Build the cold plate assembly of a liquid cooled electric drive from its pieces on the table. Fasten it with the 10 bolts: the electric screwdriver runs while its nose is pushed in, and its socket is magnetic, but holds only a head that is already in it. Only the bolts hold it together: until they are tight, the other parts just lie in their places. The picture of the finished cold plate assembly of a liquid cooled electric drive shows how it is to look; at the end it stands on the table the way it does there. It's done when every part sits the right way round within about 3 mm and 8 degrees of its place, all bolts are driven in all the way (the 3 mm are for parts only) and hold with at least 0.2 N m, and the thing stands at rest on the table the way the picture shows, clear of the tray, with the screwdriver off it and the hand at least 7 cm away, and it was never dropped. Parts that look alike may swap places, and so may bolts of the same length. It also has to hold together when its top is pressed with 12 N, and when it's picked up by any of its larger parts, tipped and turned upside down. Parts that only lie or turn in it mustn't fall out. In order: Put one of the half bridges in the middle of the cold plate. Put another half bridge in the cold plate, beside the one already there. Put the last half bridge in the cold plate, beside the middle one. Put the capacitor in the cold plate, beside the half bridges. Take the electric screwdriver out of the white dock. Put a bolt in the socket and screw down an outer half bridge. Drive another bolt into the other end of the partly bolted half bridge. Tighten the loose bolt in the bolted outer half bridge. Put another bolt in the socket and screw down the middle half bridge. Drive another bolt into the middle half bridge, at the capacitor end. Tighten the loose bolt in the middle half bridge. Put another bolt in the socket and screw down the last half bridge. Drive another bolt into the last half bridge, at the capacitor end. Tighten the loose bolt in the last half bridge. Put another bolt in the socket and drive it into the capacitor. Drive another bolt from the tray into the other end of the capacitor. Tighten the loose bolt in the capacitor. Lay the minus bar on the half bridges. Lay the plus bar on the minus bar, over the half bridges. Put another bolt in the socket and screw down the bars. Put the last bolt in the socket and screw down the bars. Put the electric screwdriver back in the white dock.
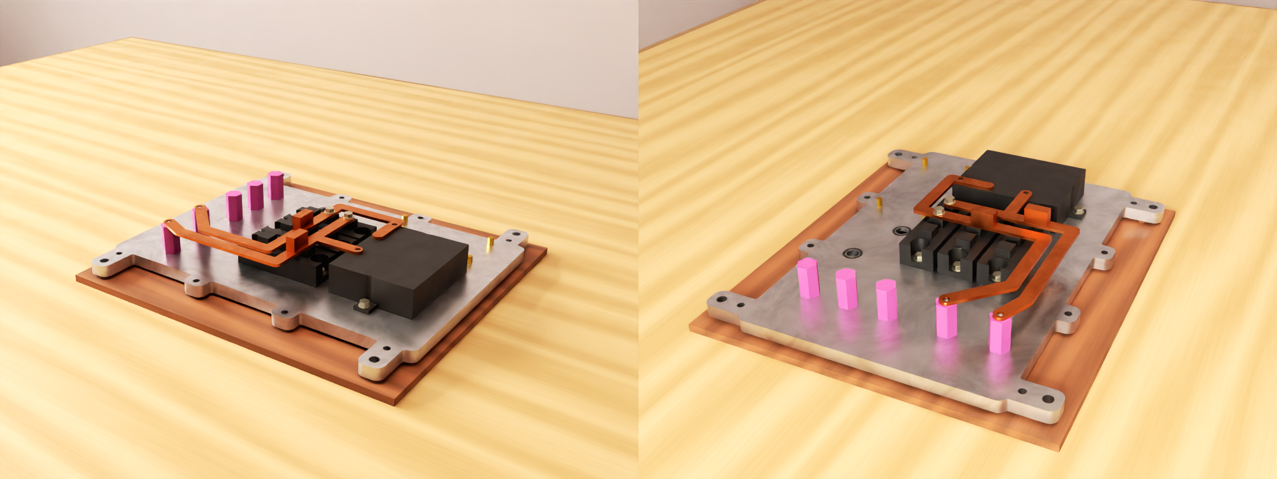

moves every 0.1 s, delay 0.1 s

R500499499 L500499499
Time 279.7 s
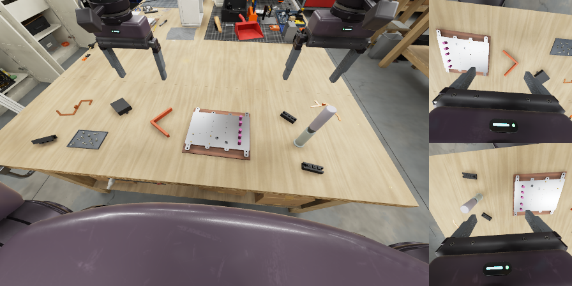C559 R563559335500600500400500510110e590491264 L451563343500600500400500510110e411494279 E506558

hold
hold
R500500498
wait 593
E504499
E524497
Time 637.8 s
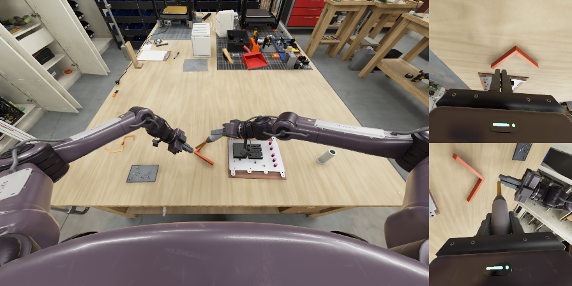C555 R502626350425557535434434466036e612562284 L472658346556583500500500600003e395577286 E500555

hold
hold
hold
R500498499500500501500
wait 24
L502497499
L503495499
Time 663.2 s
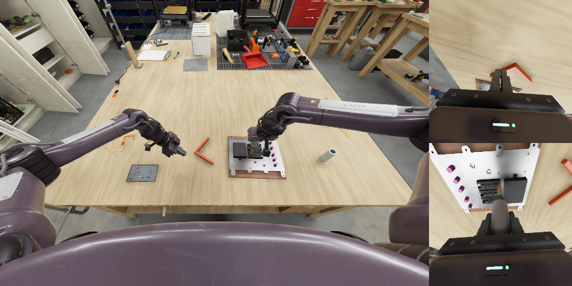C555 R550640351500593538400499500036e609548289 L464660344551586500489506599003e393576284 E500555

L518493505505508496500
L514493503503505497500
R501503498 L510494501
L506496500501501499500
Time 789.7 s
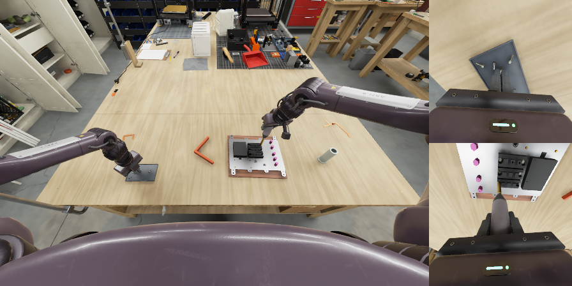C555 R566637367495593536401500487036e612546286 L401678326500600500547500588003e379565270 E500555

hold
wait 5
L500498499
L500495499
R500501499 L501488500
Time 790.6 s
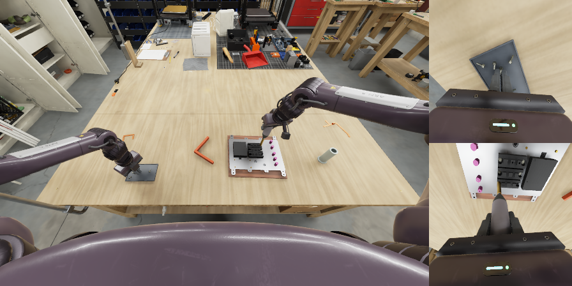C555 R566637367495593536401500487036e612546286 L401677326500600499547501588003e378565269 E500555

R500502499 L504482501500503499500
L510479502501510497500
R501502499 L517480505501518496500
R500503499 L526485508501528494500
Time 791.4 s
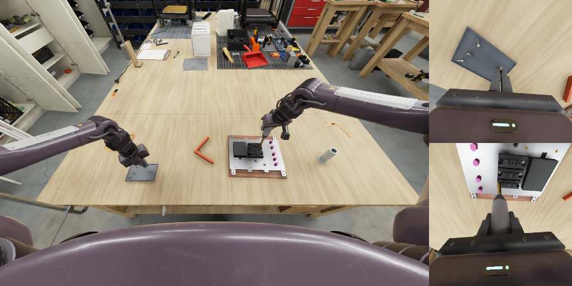C555 R566636367496593536401500487036e612545286 L419665332515599500591486539003e380560274 E500555

L537493510509539491500
L537493510510539491500
L536493511511538491500
L535494511512538491500
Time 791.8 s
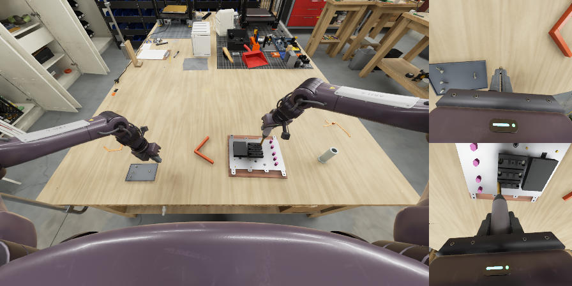C555 R566637367495593536401500487036e612545286 L436662337529596500593472477003e384560279 E500555

L536494511514539491500
L539493511516539491500
L540492510518539491500
L538492509519537491500
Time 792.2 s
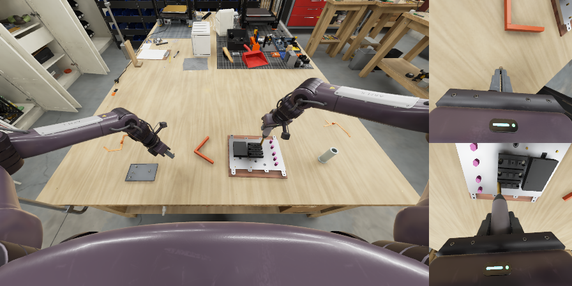C555 R566637367495593536401500487036e612545286 L452660342542591500558473423003e389561286 E500555

L536492509518534491500
L533492508517530492500e515497515
L527493507514523494500
L520493505510515496500
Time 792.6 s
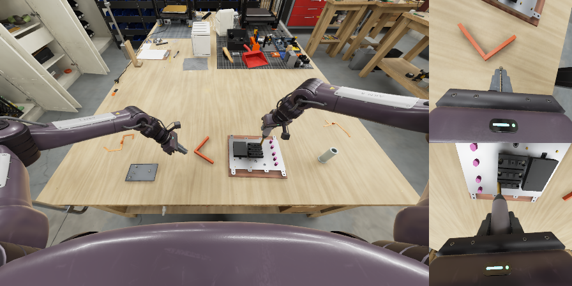C555 R566638367495593536401500487036e612546286 L468657346553585500511493401003e394561291 E500555

L513495501505508498500
L506496500502503499500
L501497499
L500498499
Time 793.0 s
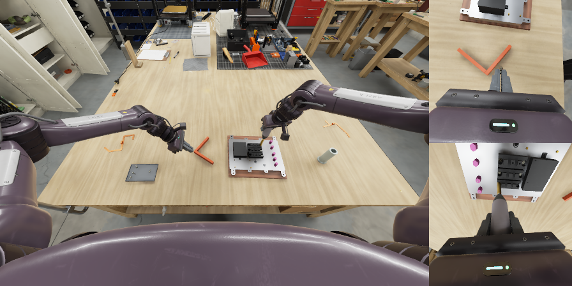C555 R566638367495593536401500487036e611546286 L473656347555583499500500400003e395560292 E500555

hold
hold
hold
hold
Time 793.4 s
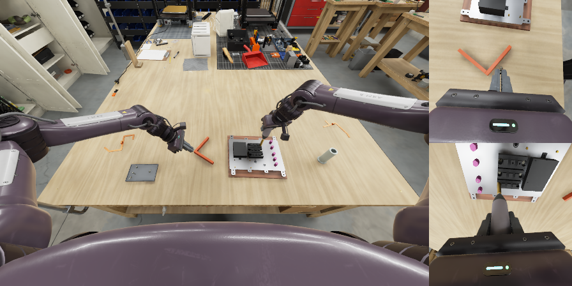C555 R566638367495593536401500487036e612546286 L473656347555583499500499400003e395560292 E500555

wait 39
R500500499
R500499499
R500493500
R500486500
R498475499
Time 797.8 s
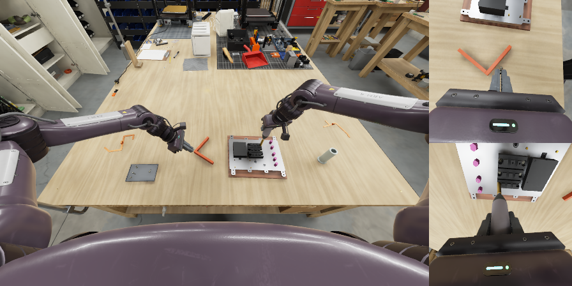C555 R566637367495593536401500487036e612545285 L473656346555583499500499400003e395560291 E500555

R495469497501499501500
R487472494501498505500
R476478491501496509500
R462485488503493513500
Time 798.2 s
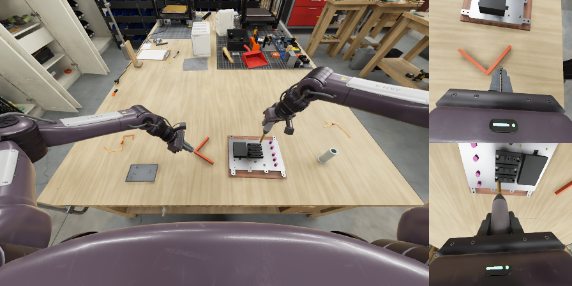C555 R562626366489592537401495485036e614542282 L473655346555583499500499400003e395560292 E500555

R449491485504491518500
R445495483503490520500
R446495483503490520500e503511496
R444495482504490521500 Le502501502
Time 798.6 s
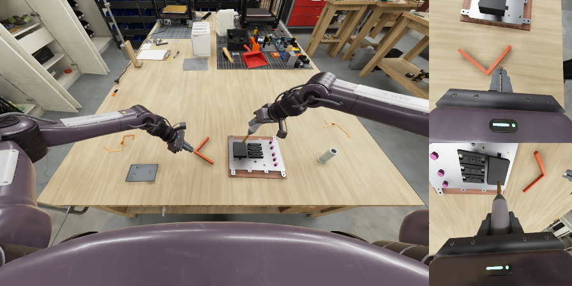C555 R540622360460583538409470471036e617547279 L473655346555583499500499400003e394561291 E500555

R443494482505490522500
R445493483505490521500
R450497484504491519500
R457498487503493515500
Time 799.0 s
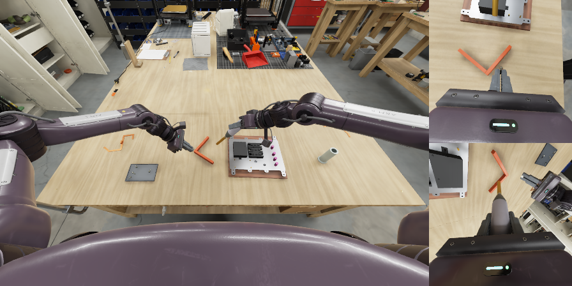C555 R516620353432564535428447456036e617553280 L473655346555583499500499400003e395560292 E500555

R466502490503495511500
R476504494502497507500
R486506497
R493505499
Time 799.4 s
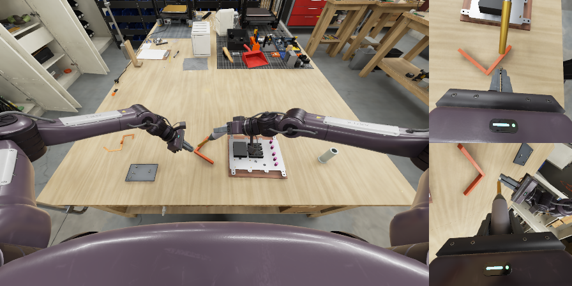C555 R503621350421553532439439450036e614559283 L473655346555583499500499400003e395559292 E500555

hold
hold
R500499498500500501500
hold
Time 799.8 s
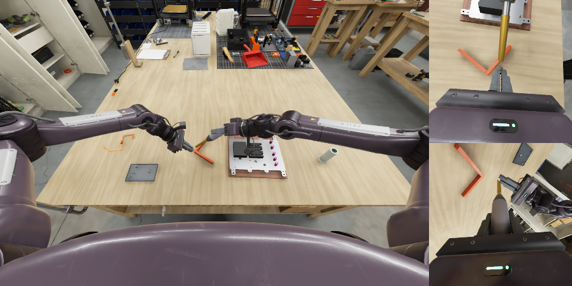C555 R501623350421552532439439450036e613559284 L473655346555583499500499400003e395559292 E500555

hold
hold
hold
hold
hold
hold
R500498499
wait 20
L502497499
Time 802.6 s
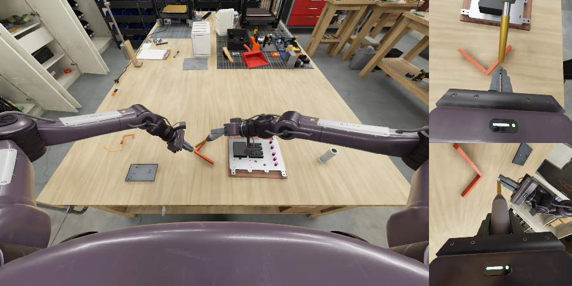C555 R501623350421552532439438450036e613559284 L473655346555583499500499400003e395559292 E500555

L504495500
L505494500
L504494499
L503494499
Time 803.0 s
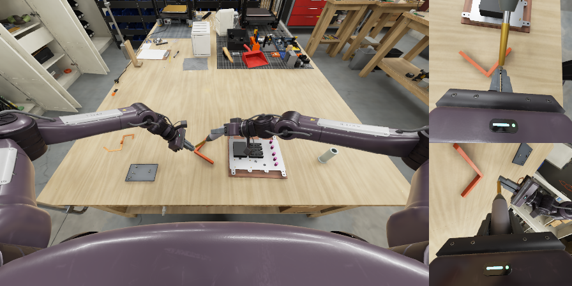C555 R501623350421552532439438450036e613559284 L475653347555583499500499400003e395559292 E500555

L502496499
L501498499
L501498499
L501498499
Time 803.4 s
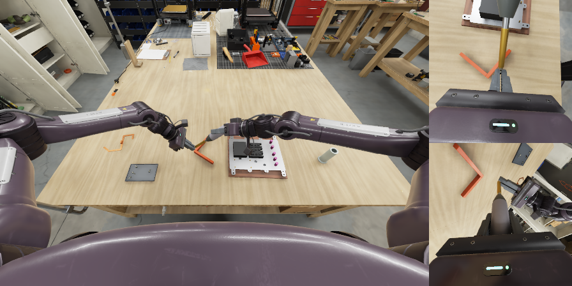C555 R501623350421552532439438450036e613559284 L475652347555583499500499400003e395558292 E500555

L501498499
L502498498
L501498498
hold
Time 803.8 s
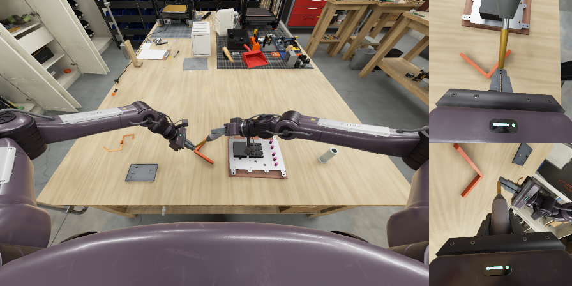C555 R501623350421552532439438450036e613559284 L475651347555583499500499400003e395558292 E500555

L500497500
L500497501
L502498501
L503500499
L503499498
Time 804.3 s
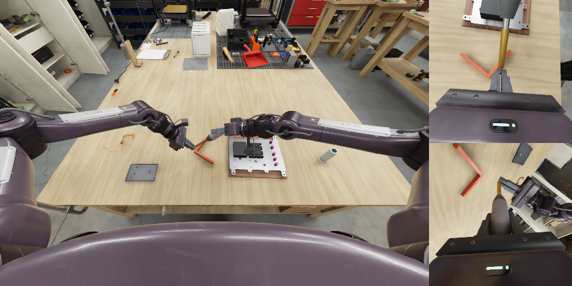C555 R502623350421552533439439450036e613559283 L476651347555584499500499400003e396558293 E500555

L502498496
L501497497
L500496499
L501496499
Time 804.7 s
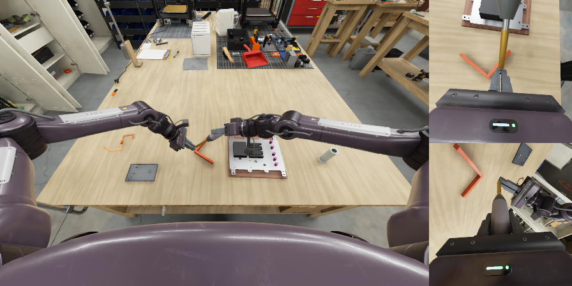C555 R502623350421552532439438450036e613559284 L476651347555584500500499400003e395558292 E500555

L503496500
L505495500
L506494500
hold
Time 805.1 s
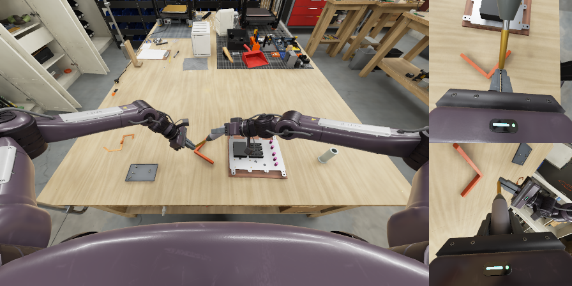C555 R502622350421552532439438450036e613559283 L476651347555584499500499400003e396558293 E500555

L505495499
hold
L503496499
hold
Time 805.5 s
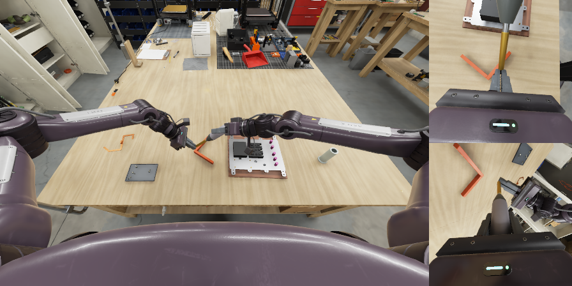C555 R502622350421552532439438450036e613559283 L477650347555584499500499400003e396558293 E500555

L502498499
L500499499
L499501498
L499501498
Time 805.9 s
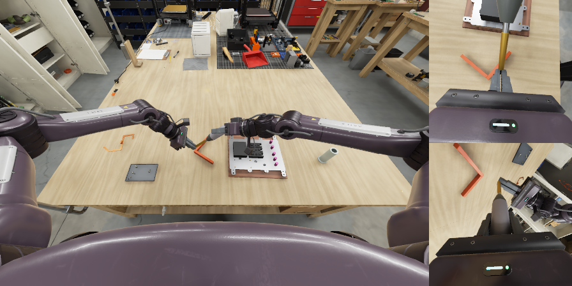C555 R502622350421552532439438450036e613559283 L476651347555584499500499400003e396558293 E500555

hold
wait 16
L500499499500500500514
L500499499500500500512
hold
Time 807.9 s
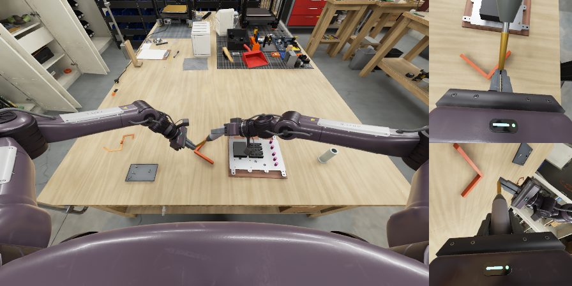C555 R501623350421552532439439450036e613559284 L476651347555583499500499400003e396558293 E500555

hold
hold
L500500499
hold
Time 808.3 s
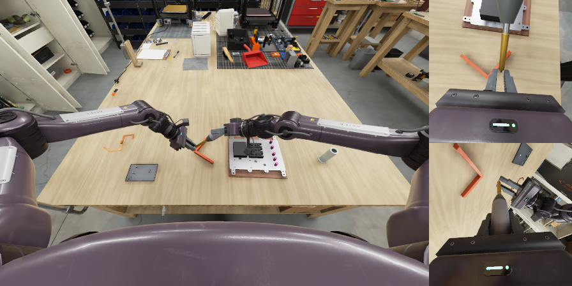C555 R501623350421552532439438450036e613559284 L476651347555583499500499400015e396558293 E500555

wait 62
R501498498 L499498499
R502497498 L498497499500500500494
R504496500500500499500 L495492498500499500500
R508495501500501498500 L489489497499497501500
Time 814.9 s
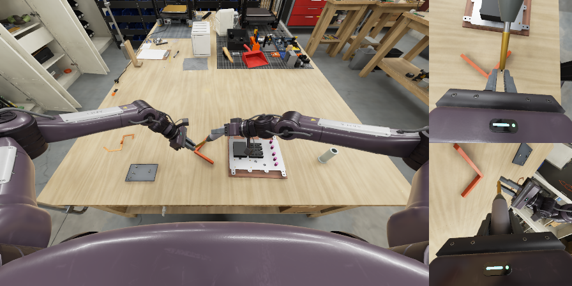C555 R502623350421552532439439450036e613559283 L476650347555583499500499400015e395558292 E500555

R519495505499504493500 L478491494495492504504
R531496510497506487500e502481500 L469497490491485507500
R540497515496509481500 L460505485487476510500
R547498518495511477500 L453514482485469513500
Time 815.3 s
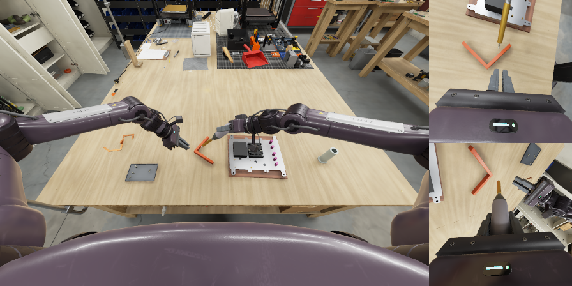C555 R512621353432565535427447456036e615552282 L464648344548588500519490402009e389555286 E500555

R553498520495512475500 L451518480485466514500
R557497520495513474500e485476515 L452518480487466514500
R554498518495513475500 L453517481489466515500
R548501516496511477500 L453517480490465515500
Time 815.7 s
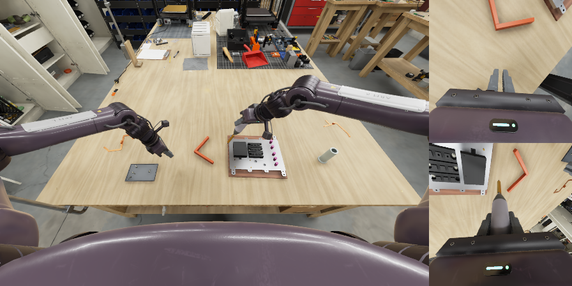C555 R536622362469587538406477475035e610543287 L443657336528596501568481429009e384557280 E500555

R537507511497508482500 L452518481493464514500
R523510507499506489500 L453518482495464514500
R512512503500503494500e490500508 L461517485497470512500
R506511500 L472516489498479509500e500505500
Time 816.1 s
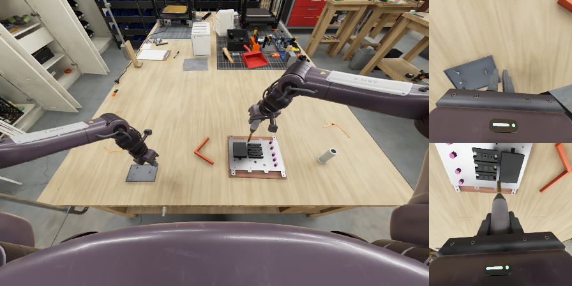C555 R550626367494593537401499487036e605542291 L422665328507600500597493477009e380559274 E500555

R503506499 L484514494499488505500
R501502498 L494511498500495503500
R500500498 L499508498
L501504499
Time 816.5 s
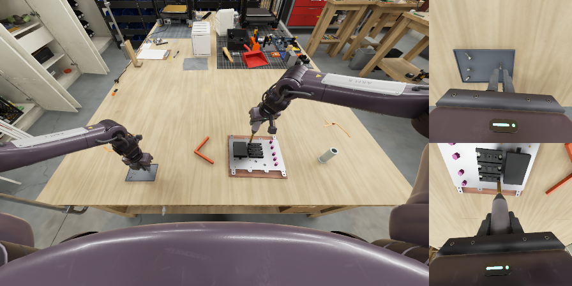C555 R550628367495593537401500487036e605541292 L415670326500600499600500493009e381560275 E500555

L501501499
hold
hold
hold
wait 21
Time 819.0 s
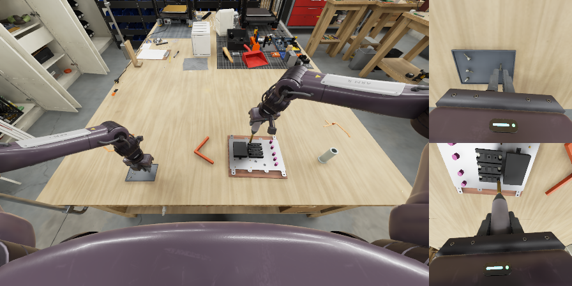C555 R550628367495593537401500487036e605541292 L415671327500600499600500493009e381560275 E500555

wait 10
L500500499
R501500499 L500501500
R500503499 L500502502
R500507499 L501505504500501500500
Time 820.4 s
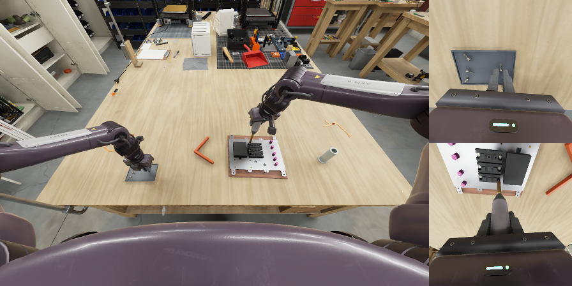C555 R550629367495593537401500487036e605542292 L415672327500600499600500493009e381560276 E500555

R501509499 L501507506500502500500
R501507498 L501508505
R501504498500501500500 L500508503
R501501498 L500506500
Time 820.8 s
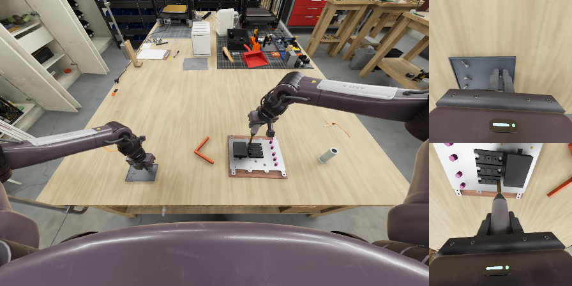C555 R550633367495593537401500487036e605544292 L416676330500600499600500491009e384562278 E500555

R500500498 L500504499
R500500498 L501502499
R500500499 L501501499500500500491
R500499500
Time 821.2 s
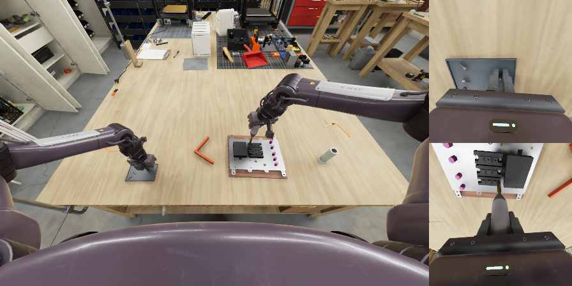C555 R550634367495593537401500487036e604544293 L416677330500600499600500491009e384563279 E500555

R500499500
R499498499
R499498498
R499498497
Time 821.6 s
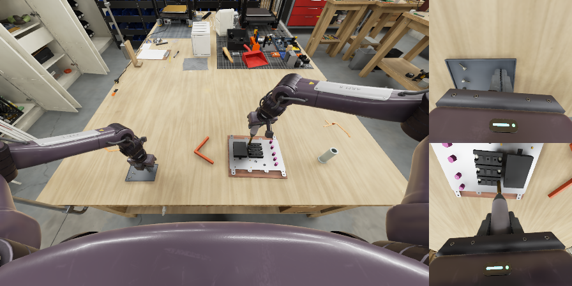C555 R550634367495593537401500487036e604544293 L416677330500600499600500491003e384563279 E500555

R500498497
R502498497
hold
R503499499
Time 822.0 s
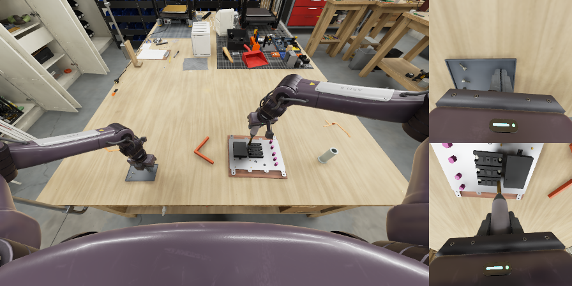C555 R550634367495593537401500487036e605544292 L416677330500600499600500491003e384563279 E500555

R502499500
hold
R500498500
R499498500
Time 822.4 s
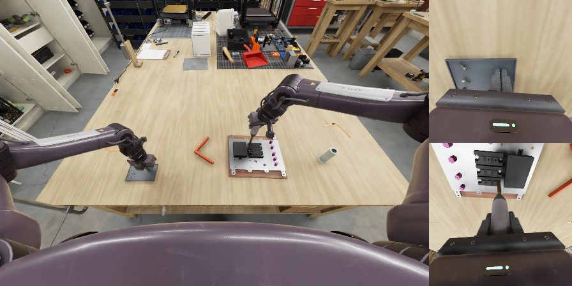C555 R550635367495593537401499487036e605545292 L416677330500600499600500491003e384563279 E500555

R498499499
R498500498
R500500497
R501500497
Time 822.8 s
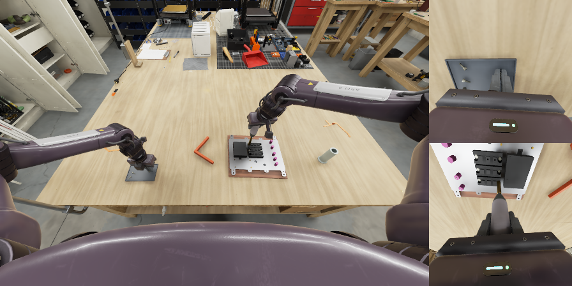C555 R550635367495593537401500487036e604545293 L416677330500600499600500491003e384563279 E500555

R501501498
R500502498
R500502499
hold
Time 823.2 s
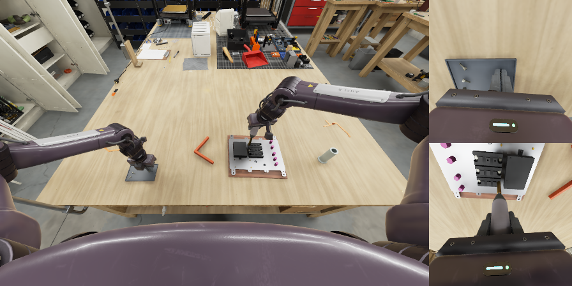C555 R550636367495593537401500487036e604545293 L416678330500600499600500491003e384563279 E500555

hold
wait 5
L500499500
Re497498503 L500498500
R501501498 L500493499
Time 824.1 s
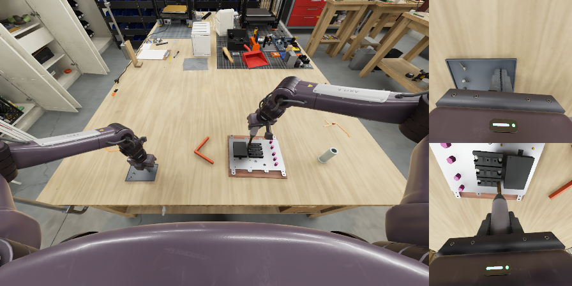C555 R550637367495593537401500487036e604546293 L416678330500600499600500491003e385563280 E500555

R501502498 L501488499
L503482499501498499500
R501501499 L505478501500496498500
R501502499 L510482502500493497500
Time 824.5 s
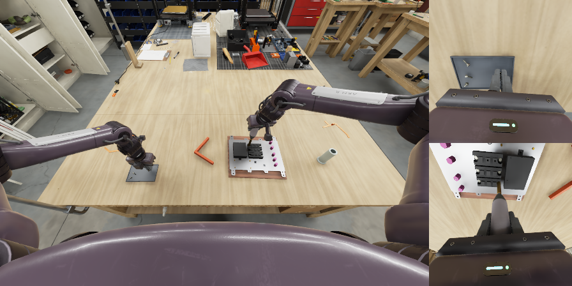C555 R550638367495593537401500487036e604547293 L417672330501600500600498494003e383561278 E500555

R501503499 L514488503499489496500
R501503499 L516493504499486496500
R501504499 L517495505499486495500
R501504499 L518496504499486495500
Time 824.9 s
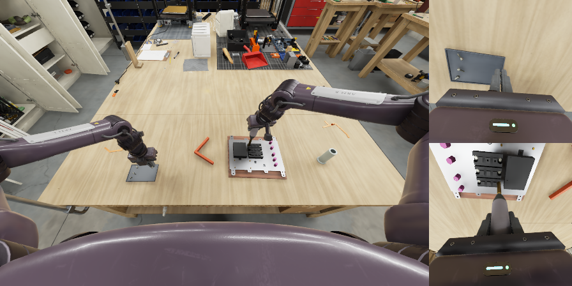C555 R550639367495593537401500487036e604547294 L423668332508600499599492513003e383561278 E500555

L518496504499485495500
R501503499 L517496504498485495500
R501504499 L517496505498486494500
L518496505498486494500
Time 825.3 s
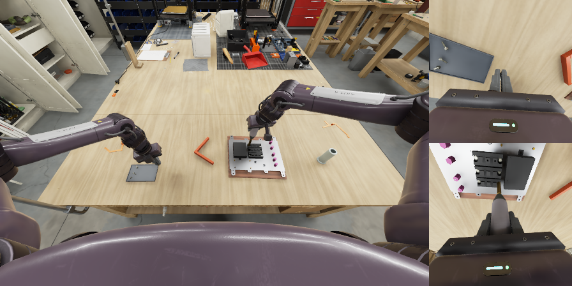C555 R550639368495593537401500487036e604547294 L431667335517599499592485536003e384563280 E500555

R502504498 L519495506497485495500
L518495506497485495500
L518497504497485495500
L517497503496486494500
